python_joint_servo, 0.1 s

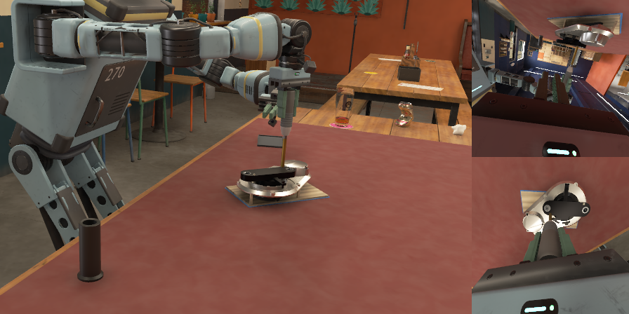R joints 115 4 -83 55 85 -96 81, 610 -27 230, 1 -1 -100, -51 -86 0, 31. L joints 63 52 -46 85 142 -68 90, 502 205 167, -1 -99 -17, 100 -1 0, 11. Torso joints 424. Base. Camera 907 -1447 532, -28 92 -29, 95 31 6
right.servo_j([2.015, 0.063, -1.442, 0.955, 1.491, -1.683, 1.415])
right.gripper.move(0.031)
left.servo_j([1.098, 0.909, -0.808, 1.490, 2.480, -1.186, 1.574])
left.gripper.move(0.011)
torso.move(0.424)
base.move(0.000, 0.000, 0.000)

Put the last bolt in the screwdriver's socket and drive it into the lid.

right.servo_j([2.005, 0.065, -1.446, 0.954, 1.487, -1.674, 1.413])
right.gripper.move(0.021)
left.servo_j([1.101, 0.907, -0.809, 1.486, 2.479, -1.187, 1.574])
